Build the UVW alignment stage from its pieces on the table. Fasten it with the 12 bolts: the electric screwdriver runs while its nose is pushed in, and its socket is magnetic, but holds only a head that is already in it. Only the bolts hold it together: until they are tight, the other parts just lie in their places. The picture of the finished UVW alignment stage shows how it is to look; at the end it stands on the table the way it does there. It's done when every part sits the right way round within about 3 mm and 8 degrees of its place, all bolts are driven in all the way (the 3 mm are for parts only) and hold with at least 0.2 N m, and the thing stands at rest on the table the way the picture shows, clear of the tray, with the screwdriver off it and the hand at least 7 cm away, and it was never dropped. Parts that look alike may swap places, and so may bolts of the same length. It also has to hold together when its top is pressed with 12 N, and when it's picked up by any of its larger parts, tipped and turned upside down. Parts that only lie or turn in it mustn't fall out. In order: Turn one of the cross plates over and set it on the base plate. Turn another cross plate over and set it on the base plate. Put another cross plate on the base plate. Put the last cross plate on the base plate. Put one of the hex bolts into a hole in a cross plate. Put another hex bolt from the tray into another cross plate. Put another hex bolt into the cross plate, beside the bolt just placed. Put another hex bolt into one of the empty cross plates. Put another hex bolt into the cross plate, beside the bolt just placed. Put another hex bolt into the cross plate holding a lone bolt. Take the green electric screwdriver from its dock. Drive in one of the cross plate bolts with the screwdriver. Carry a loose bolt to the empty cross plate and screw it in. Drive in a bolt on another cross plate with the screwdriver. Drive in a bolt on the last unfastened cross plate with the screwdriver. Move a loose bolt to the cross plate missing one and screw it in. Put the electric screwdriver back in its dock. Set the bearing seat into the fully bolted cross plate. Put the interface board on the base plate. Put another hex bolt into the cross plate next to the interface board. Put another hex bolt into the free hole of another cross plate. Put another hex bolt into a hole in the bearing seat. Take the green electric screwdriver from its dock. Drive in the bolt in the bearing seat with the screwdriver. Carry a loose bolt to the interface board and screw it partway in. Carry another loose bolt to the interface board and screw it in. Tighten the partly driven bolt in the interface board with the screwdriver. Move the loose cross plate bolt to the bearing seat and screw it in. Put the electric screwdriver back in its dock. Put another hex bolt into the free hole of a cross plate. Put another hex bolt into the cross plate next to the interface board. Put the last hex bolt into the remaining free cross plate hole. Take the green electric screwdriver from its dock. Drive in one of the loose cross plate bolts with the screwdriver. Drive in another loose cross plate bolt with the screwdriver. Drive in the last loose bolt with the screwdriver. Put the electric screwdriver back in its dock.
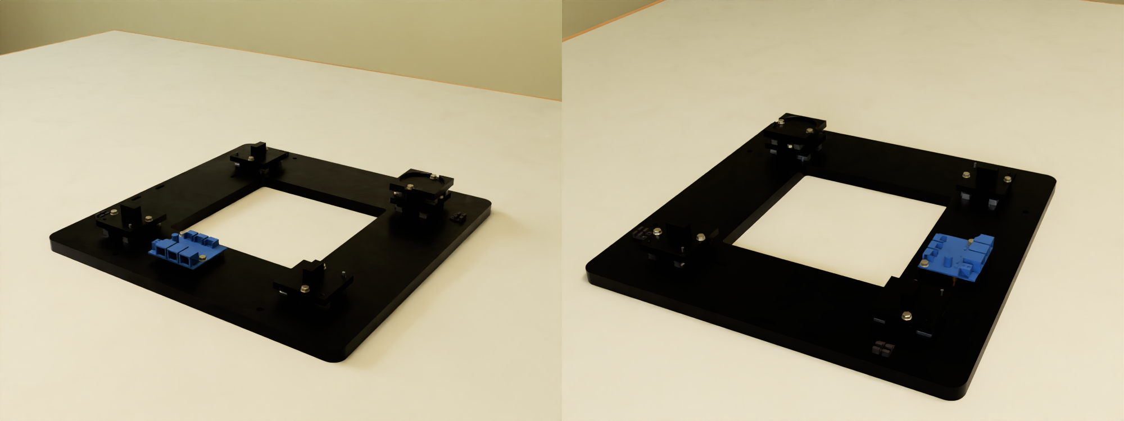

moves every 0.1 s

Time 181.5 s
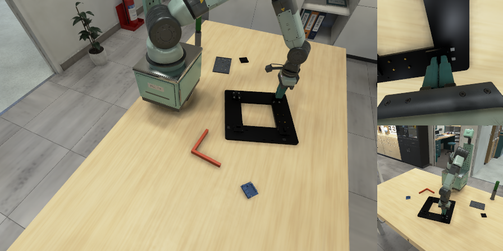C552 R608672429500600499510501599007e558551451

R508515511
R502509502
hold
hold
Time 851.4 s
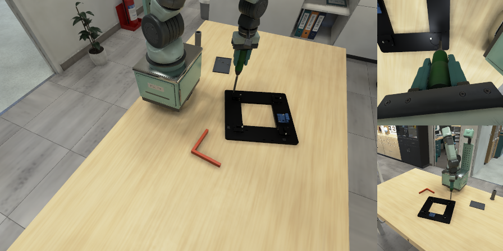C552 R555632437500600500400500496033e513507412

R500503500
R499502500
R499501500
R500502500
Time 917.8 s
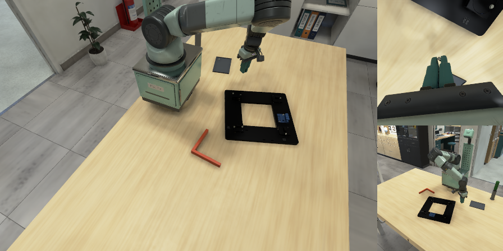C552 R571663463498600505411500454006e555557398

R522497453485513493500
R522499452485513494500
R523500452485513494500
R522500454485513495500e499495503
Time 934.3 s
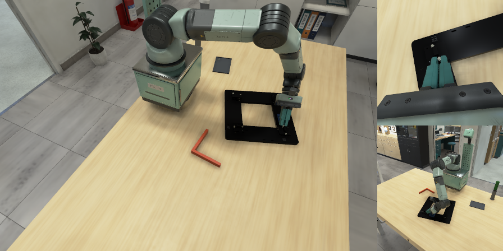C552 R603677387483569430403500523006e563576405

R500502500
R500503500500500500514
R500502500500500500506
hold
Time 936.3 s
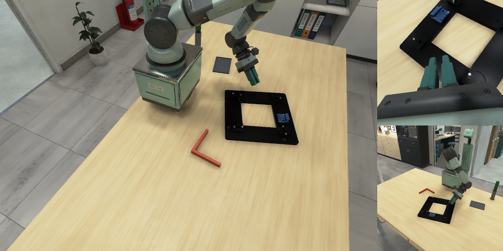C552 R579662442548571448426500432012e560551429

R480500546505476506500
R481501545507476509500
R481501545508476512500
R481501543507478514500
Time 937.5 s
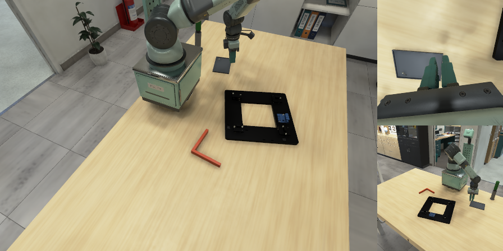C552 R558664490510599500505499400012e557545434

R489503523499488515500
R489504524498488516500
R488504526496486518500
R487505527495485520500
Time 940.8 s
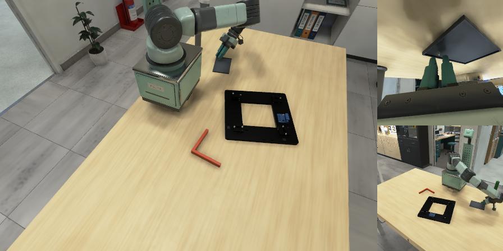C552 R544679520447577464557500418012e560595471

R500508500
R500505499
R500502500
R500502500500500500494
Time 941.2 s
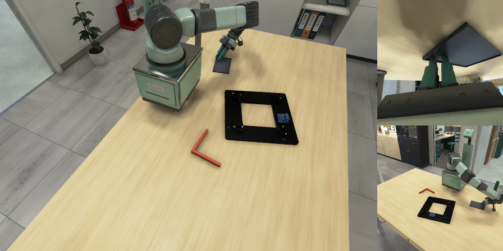C552 R544681520447577464557500418012e560597471

hold
hold
hold
hold
R500502500500500500497
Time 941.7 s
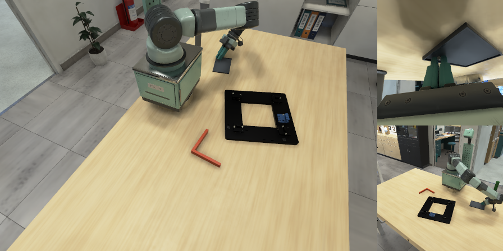C552 R544681520447576464557500418006e560597471

hold
hold
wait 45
R500497500
R501490500
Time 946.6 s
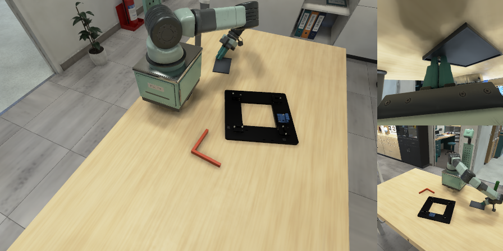C552 R544681520447576463557500418006e560597471

R508478496502502497500
R518470489505505493500
R529470482507508488500
R536477477508510485500
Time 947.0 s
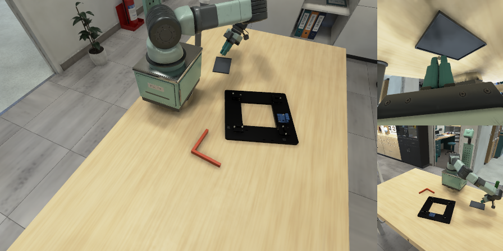C552 R551670516453583472551500414006e564584461

R540483472509511484500
R542487468509512483500e505466447
R540490465508512482500
R538492462507512481500
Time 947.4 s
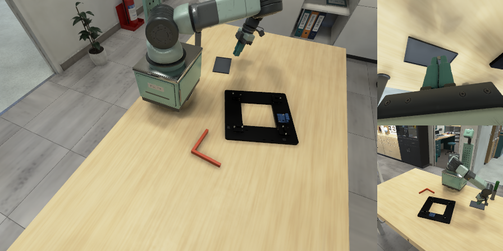C552 R568664502472596489535500406006e566569439

R535494461506511482500
R533496460505511482500e490472461
R532497458504511481500
R531498457503511480500
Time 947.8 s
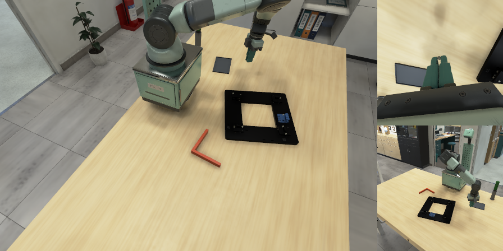C552 R582662485499600499519499402006e562556422

R528499456502511481500e486475477
R526500454502511481500
R523502455501511482500
R519503456500510483500e491491482
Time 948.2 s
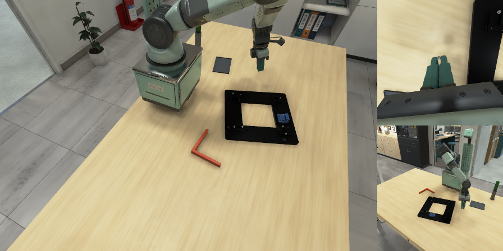C552 R592662465526597499502498400006e556546414

R516503457500509484500
R515504455499509483500
R514508455498510483500e499518469
R514512453498510482500
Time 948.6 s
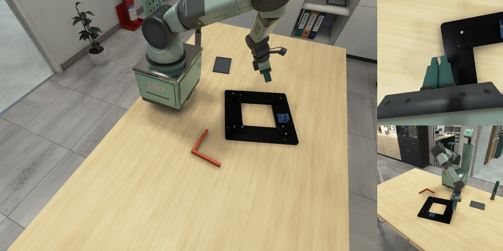C552 R598665446548588492488498401006e554549403

R511516456498509484500
R508521464497507487500
R504520477498505491500
R501516491
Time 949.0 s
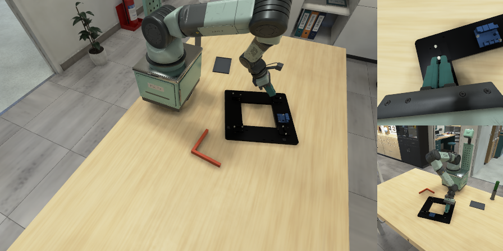C552 R602673431562577484477498403006e554562393

R500510498
R500504500
hold
hold
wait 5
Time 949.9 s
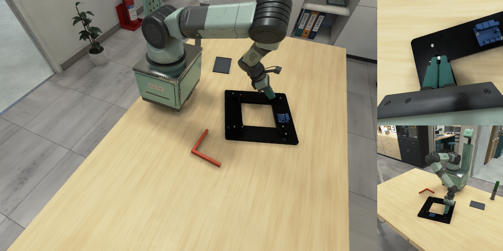C552 R602675431563576483477498403006e555565393

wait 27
R500502500
R500503500
R500503500
R500502500
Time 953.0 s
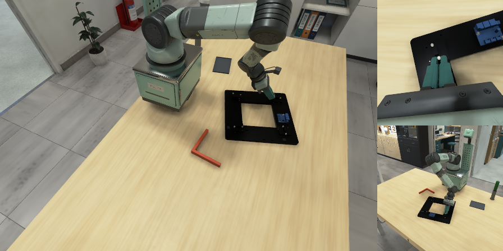C552 R602676431563576483477498403006e555566393

R500503500
R500503500
R500503500
R500502500
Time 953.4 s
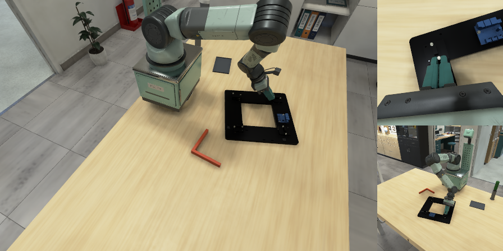C552 R602677431562576483477498403006e556567393

hold
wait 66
R500501500
R500502500500500500506
hold
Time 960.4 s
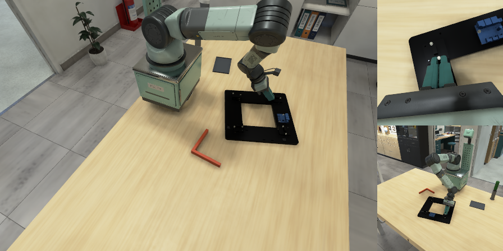C552 R602678431562576483477498403007e556567393

hold
hold
hold
R499495500
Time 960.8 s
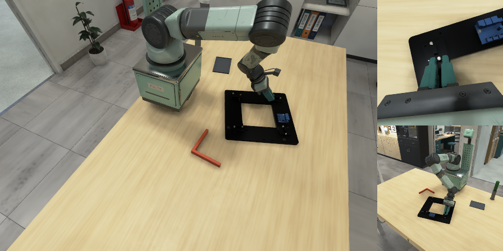C552 R602678431563576483477498403012e556567393

R497488500500500500540e496490498
R495475503500501501540
R494463506500503503540
R492457510502507506540e487454513
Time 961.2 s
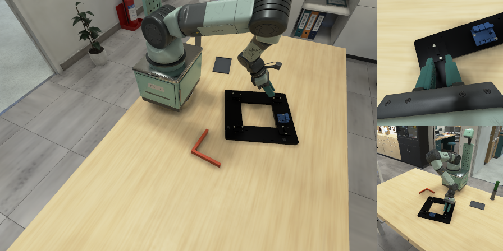C552 R600668432561577482475497403031e553558394

R489459513503510509532
R488465517503512511500
R487469520504513511500e489468520
R484472523505515511500
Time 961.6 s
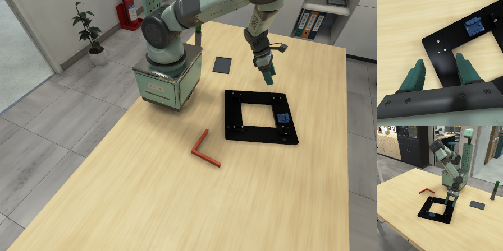C552 R595652439546586478460498409063e548540402

R482475524506516512500
R480476527507518512500
R477477531509521512500e496491508
R474478535510523512500
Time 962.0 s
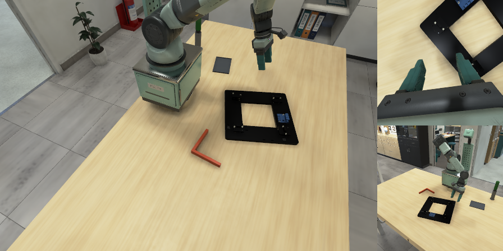C552 R586641450525594478437499422063e545533407

R473481535510524511500
R472482537510525510500
R470483539511525508500e499496507
R470484540510526506500
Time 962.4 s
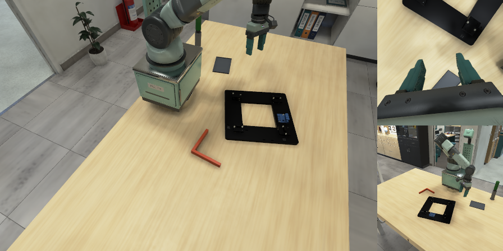C552 R575633466506599488414499449063e544531411

R470485540509527505500
R471487540508527503500
R470488541506527501500
R468489543504528501500e492486530
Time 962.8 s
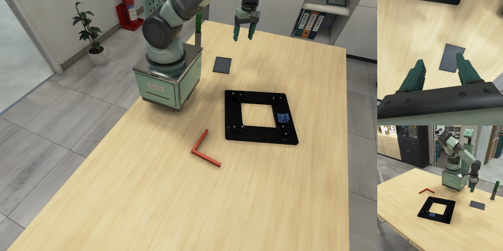C552 R562628484499600498401499486063e541525419

R467490543502528500500
R467491543501528500500
R469492541500527500500
R469494541500527500500e490494537
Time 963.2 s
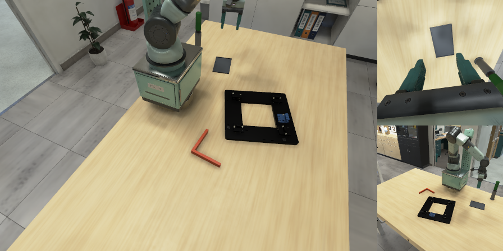C552 R549624502499600500404499527063e536519436

R469495541501527500500
R470496541501527500500
R471498543500527500500
R469499544500528500500
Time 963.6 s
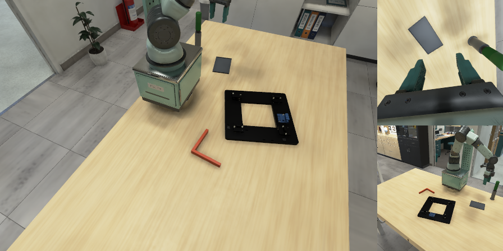C552 R536622520500600500422500563063e532518452

R468499544500528500500
R469498542500527500500
R469499541500527500500e487508536
R471501539500526500500
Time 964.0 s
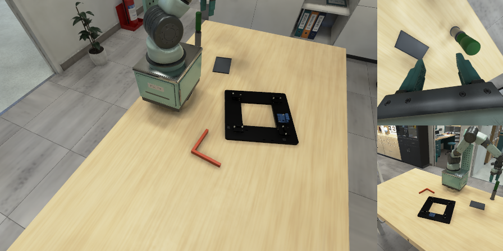C552 R523621539500600500453500588063e526520469

R475504534500523500500
R482505524501516500500
R488506515501510500500
R495504507500505500500
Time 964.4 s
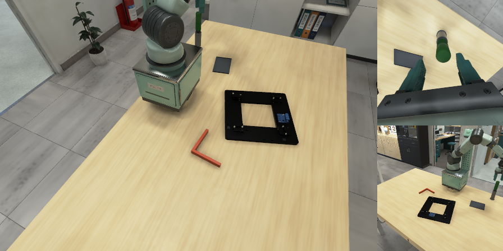C552 R515623550500600500478500597063e521523480

R498502503
hold
hold
hold
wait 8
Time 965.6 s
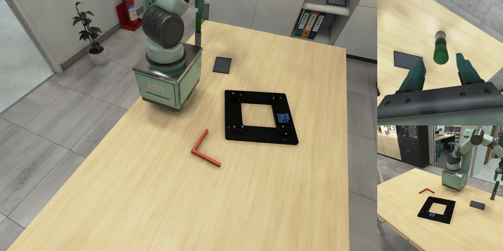C552 R514624551500600500479500598063e521524481

R500505500
R500519501500500499500
R500531501500500498500
R499533501
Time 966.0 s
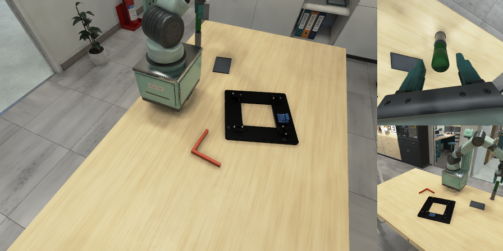C552 R514633551501600500479501598063e522527484

R499530500
R499524500
R500519500
R500514500e505508505
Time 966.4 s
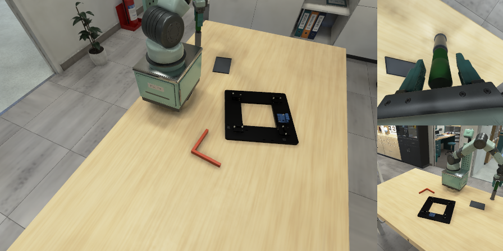C552 R514643551501600499479501598063e522532489

R500509501
hold
R500501500
R500500500500500500460
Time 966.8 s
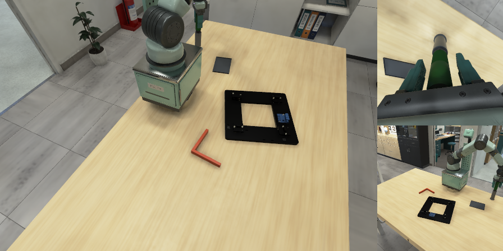C552 R514644551501600500479501598063e524533490

R500500500500500500460
R500500500500500500460
R500500500500500500460
R500500500500500500466
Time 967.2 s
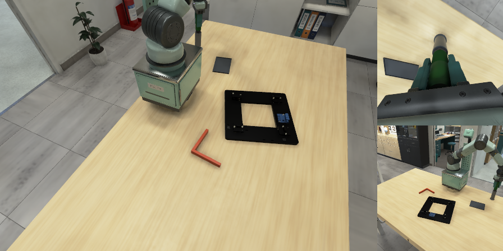C552 R514644551501600500479501598033e523533490

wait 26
R500496500
R500489500
R500476500
R499461501
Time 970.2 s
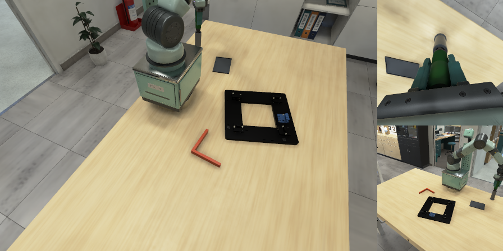C552 R514640551501600500479501598033e523531488

R499450502
R500447501
R503449499
R509452496500502500500e496483479
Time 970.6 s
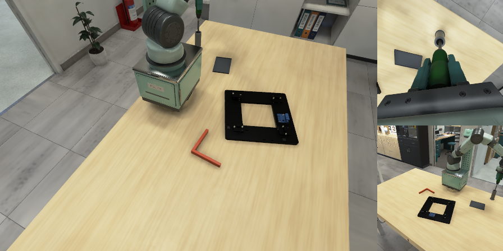C552 R514618551501600500479500598033e519521479

R517465487500505500500
R528483475500508500500
R535496465500510500500
R538501461500511500500
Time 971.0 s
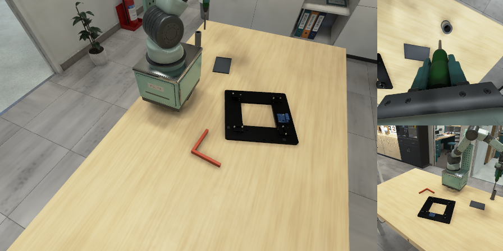C552 R525609542501600500489500599033e519515468

R538502460500512500500
R535502460500512500500
R534503457499512500500e502492472
R531503456499512500500
